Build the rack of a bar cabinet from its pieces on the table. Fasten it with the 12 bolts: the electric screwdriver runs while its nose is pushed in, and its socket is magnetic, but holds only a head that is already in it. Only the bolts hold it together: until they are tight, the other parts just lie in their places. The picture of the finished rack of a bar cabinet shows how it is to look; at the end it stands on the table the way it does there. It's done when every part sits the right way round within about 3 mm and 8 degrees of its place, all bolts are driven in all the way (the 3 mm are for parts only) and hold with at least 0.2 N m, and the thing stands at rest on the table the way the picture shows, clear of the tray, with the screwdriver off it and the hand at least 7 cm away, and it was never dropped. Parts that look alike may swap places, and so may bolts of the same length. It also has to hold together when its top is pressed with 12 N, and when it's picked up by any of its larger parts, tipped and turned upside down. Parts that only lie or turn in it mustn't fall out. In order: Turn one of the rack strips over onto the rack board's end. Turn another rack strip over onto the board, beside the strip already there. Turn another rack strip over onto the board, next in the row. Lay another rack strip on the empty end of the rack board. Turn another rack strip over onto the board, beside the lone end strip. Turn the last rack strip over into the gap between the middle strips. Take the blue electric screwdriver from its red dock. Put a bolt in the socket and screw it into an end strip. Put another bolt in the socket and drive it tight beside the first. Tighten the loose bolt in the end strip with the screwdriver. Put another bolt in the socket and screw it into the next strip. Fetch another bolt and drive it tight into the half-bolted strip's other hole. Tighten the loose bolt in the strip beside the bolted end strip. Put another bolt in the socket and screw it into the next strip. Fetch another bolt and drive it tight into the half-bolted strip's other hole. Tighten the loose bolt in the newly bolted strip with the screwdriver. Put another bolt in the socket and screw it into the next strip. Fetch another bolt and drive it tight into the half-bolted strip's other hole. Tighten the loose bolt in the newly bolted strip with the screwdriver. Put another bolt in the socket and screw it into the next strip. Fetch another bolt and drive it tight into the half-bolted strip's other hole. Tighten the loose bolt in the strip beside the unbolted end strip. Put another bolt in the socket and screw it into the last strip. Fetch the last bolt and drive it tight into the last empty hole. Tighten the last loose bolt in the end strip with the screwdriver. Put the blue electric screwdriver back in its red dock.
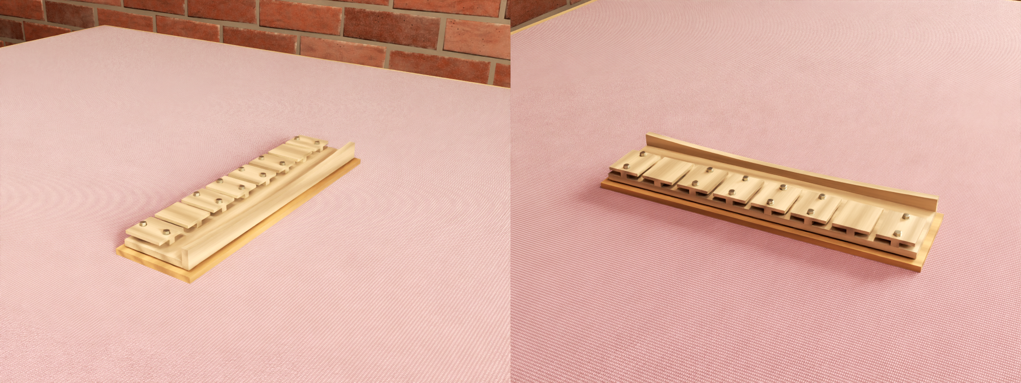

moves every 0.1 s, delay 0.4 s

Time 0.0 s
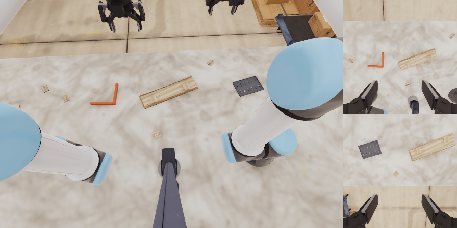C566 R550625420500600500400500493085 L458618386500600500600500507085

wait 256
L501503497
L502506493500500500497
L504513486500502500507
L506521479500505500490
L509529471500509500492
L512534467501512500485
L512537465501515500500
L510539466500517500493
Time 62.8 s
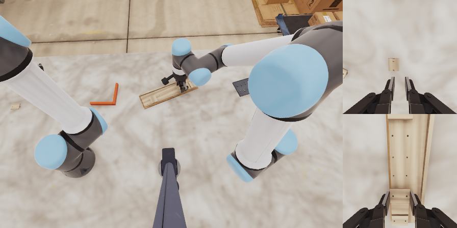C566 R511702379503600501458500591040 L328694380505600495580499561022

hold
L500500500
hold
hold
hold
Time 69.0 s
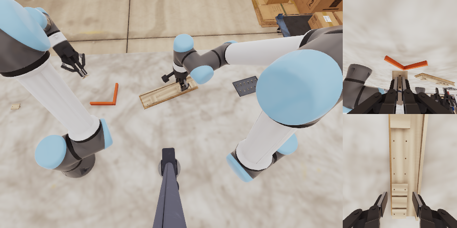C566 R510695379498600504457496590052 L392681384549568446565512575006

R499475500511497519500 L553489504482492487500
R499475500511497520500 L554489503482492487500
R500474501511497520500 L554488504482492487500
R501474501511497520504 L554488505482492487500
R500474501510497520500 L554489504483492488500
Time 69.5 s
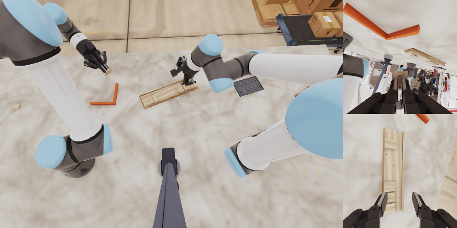C566 R510679379464591522460463584052 L422675386570533436559524577006

R498472503511497520500 L555489504484492489500
R494471505511497520500 L553489505485493489500
R488477507510497518500 L553489504485494490500
R481488510507498514500 L554490503486494490500
R478498511505499509500 L550490502488494491500
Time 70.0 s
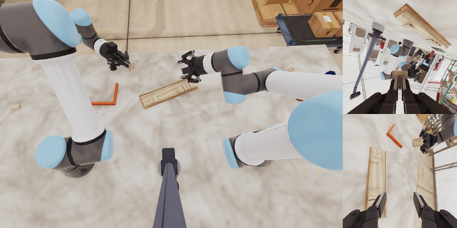C566 R510664379433565536475435571056 L452668388581497441556536575006

R481504509502499505503 L547490499489495492500
R486506506 L537491496492496495500
R491505505500499501494 L524494494
R494503504 L513497495
R495502503500500501500
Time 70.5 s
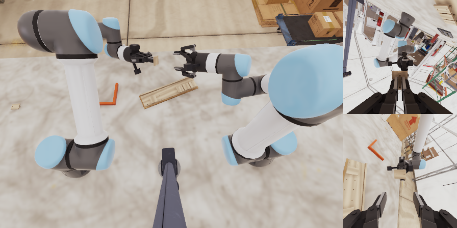C566 R503654383418539541492420559056 L481661390583470454555544571006

R497502502
L500500500
hold
hold
hold
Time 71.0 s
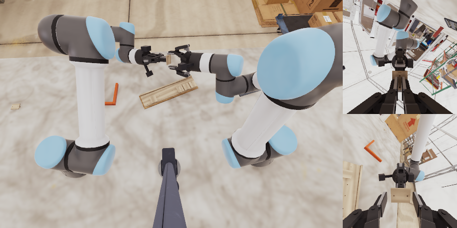C566 R498656386417537541493420559053 L493658388583463459555546569006

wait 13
R500500500500500500477
hold
hold
hold
R499501499 L500499500500500499515
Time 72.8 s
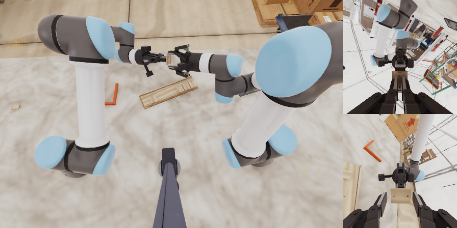C566 R497657386417537541493420559053 L493658388583463459555546569006

L500499500500500499513
hold
hold
R501499500 L499501501
R503498499 L495503502
R506499497500500499500 L486506503
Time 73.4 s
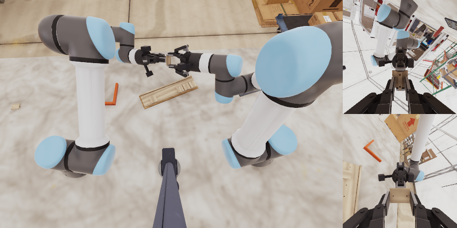C566 R497657386417537541493420559040 L492658388583463459555546569021

R510501494499500497500 L473508503502501501500
R510507492496501494500 L462509500506503502503
R507516492493502489500 L455509496509504504500
R504524492490503484500 L451509493511506505504
R502526492489503481500 L449508490513507505500
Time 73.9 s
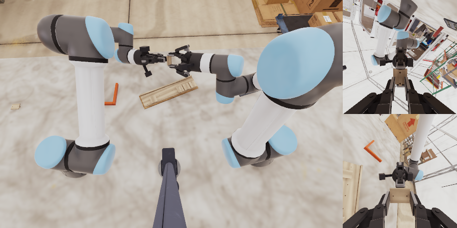C566 R499656385417537541493420559040 L490660389583462459555546569019

R501524492489503480500 L449508489514507505500
R500523493489503480500 L448509488515508506500
R501522494489503480500 L449509488515509506504
R501520494489503480500 L449508488516509506500
R501520494489503480500 L448508488517509506500
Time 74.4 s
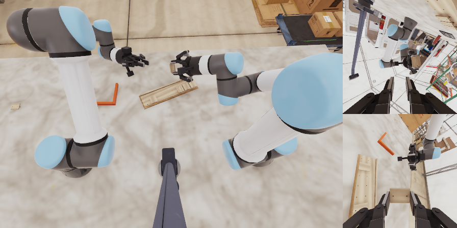C566 R502666381428559536479431570040 L465665386581474448558538572025

R500521495489502481500 L447508488518509507500
R499521496489502481500 L447508488518510507504
R499522496489503481500 L448507488518510507500
R500524496489503482500 L448507488518510507500
R500526496489502483500 L448508489518511507500
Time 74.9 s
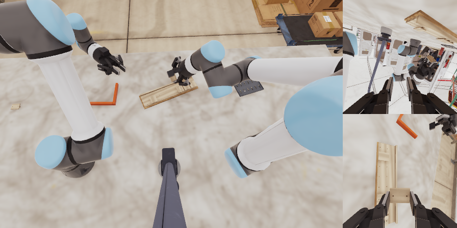C566 R502679378457587524462459583040 L436670380574499433565524572029

R500525496491502485500 L448510489519511507504
R500523498495502490500 L447510489519511507500
R499519499498501496500 L447509489519511507500
R499514500499500499500 L447509490519510507500
R500510500 L446509491519510508504
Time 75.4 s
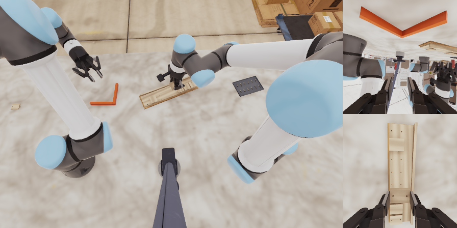C566 R502692376491599505457492590040 L407674373561531427574509566033

R500507500 L448509492518511508500
R500504500 L447508492519511507500
R500502500 L447509493518510507500
L446510493518510508503
L446509491518510508500
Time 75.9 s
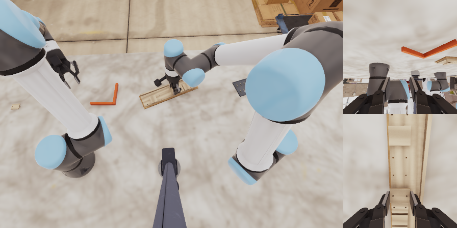C566 R502701375501600500458501591040 L378680367544562434584497554040

L445507489517509507503
L446507490517509507500
L447507491516509507500
L446507491515508507500
L448508491515508506504
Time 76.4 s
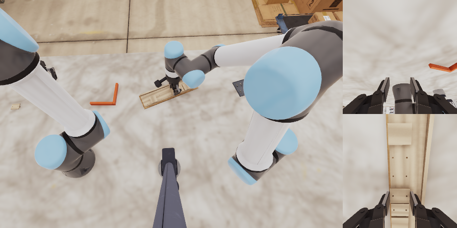C566 R502703375501600500458500591040 L349685363525585454593493536044

L449510491514508506500
L449511491513507506500
L449513491513506506500
L454517491511505505500
L465522493508504504500
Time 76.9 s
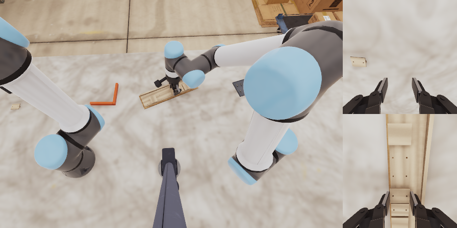C566 R502703375501600500458500591040 L320689357511597478598494520050

L476525496505503503505
L489520499
L498513500
L500506500501500501497
hold
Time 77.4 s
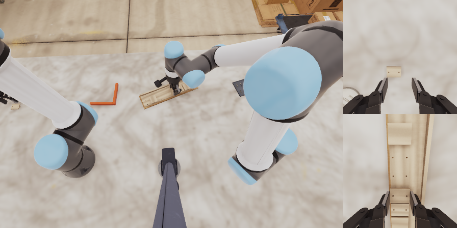C566 R502703375501600500458500591040 L295698352502600498600498510050

hold
hold
hold
hold
hold
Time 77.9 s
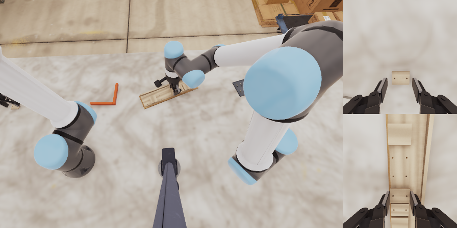C566 R502703375501600500458500591040 L292704352500600500600500509052

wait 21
R500501500 L501504500
R500503500 L501508500
R500504500 L501509500
L501507500
R501501500 L501504500
hold
R500501500 L500500500
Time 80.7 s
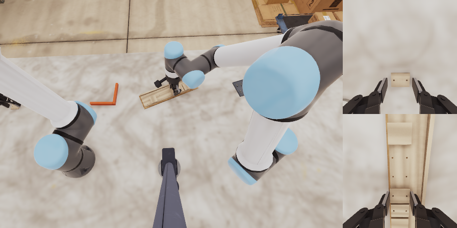C566 R502704375501600500458500591040 L292706352500600500600500509052

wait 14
R500500500500500500514 L500500500500500500460
R500500500500500500508 L500500500500500500460
L500500500500500500460
L500501500500500500490
L500501500500500500490
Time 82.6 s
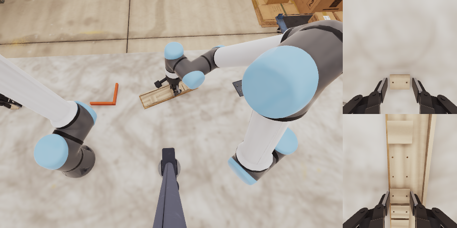C566 R502704375501600500458500591040 L292708352500600500600500509052

R500499500 L500496500500500500490
R499496500 L500490500
R499492500 L508483501500502500500
R500488501500500500503 L523479502500504500500
R504484504500499500503 L536480502500506500500
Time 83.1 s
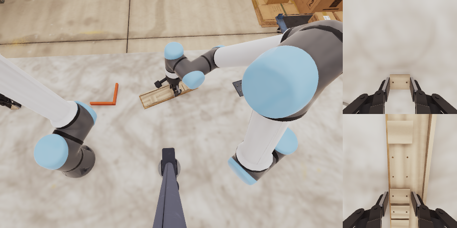C566 R502704375501600500458500591048 L292708352500600500600500509040

R509481508500498500496 L547486502499507500500
R515483514500497500500 L552493501499509500500
R520486519500496500491 L553496501500510499500
R524490522499496500500 L555497501500510499500
R525494523499496500496 L554497501499510499500
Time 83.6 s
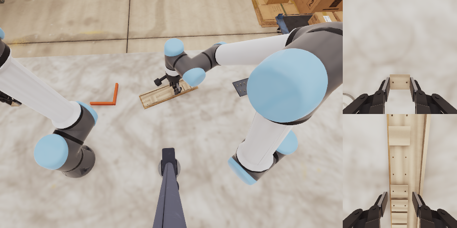C566 R502699376501600500457500591051 L302699352500600501600500503040

R525498523500495500500 L553497501500511499500
R525499522500494500497 L554496503500511499500
R525500522500494499500 L554495503500511499500
R524500523501494499497 L554496503500512499500
R524501524501494500500 L554497503500513499500
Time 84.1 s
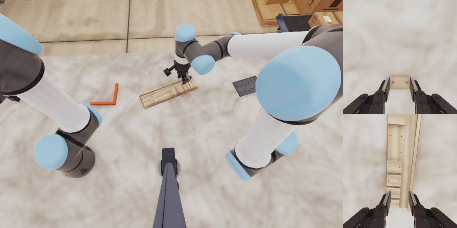C566 R514692386500600500451500587039 L331696353499600500599501485040

R524501524500494500497 L554499502500513499500
R525500524500494500500 L554499502500513498500
R525500524500495500497 L553499502500512498500
R525501525500495500500 L553498502500513499500
R524501524500494499497 L553499502500513499500
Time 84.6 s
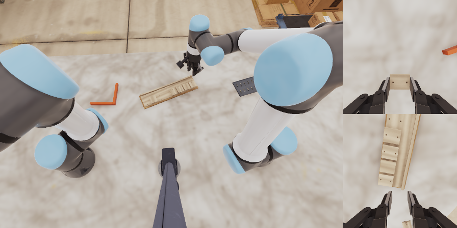C566 R527692399500600500441500581033 L361694355499600500593501463040

R526501524500494499500 L554499503500513499500
R526501523501495500497 L554499503500512498500
R525503522501496500500 L553499503500512498500
R525506523500496500500 L554498503500512499500
R523510522500496500500 L555499502500512499500
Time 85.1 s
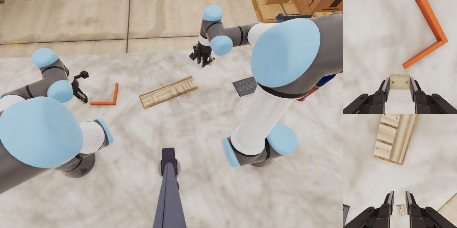C566 R541692413500600499433500574025 L391694356499600500581501441040

R519515519500497500500 L555499502501511498500
R512517513 L554498502500511498500
R505517506 L554496503500511498500
R502514501 L555497503500510498500
R501509500 L555498504500509498500
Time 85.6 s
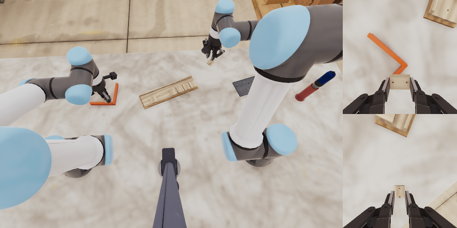C566 R555695426499600499426500568022 L420693357498600500565501424040

R500504500 L554504503500508498500
L552511502500507499500
R500501500 L538517501500505499500
L521522501500503498500
L508520501
